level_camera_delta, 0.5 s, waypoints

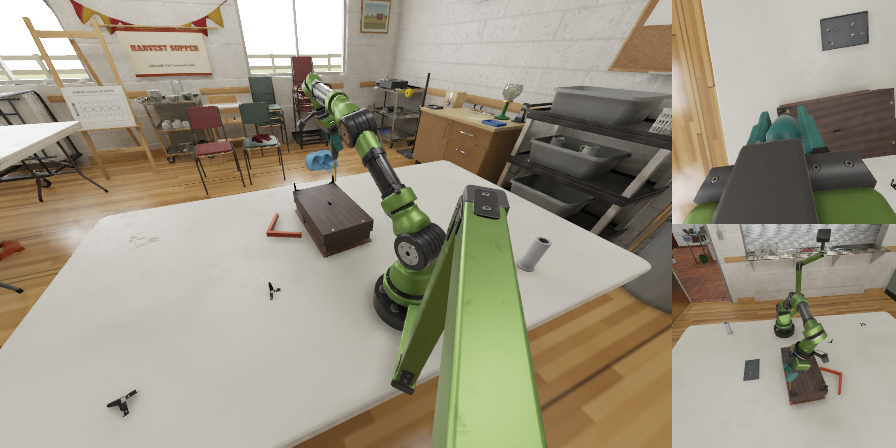R 3 292 891, 35 92 16, 43 -1 -90, 39. Camera 561, 0 60 80, 100 0 0

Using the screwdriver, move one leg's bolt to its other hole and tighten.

R500490500500500500490
